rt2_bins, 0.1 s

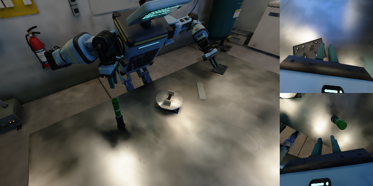R 412 -370 266, 0 0 -100, 72 -69 0, 28. L 421 478 71, 71 11 -69, -10 -96 -26, 14. Base. Camera 934 -509 674, -65 35 -68, 52 86 -5

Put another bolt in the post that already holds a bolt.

0 128 128 128 128 128 128 190 126 133 124 122 126 137 223 128 128 128
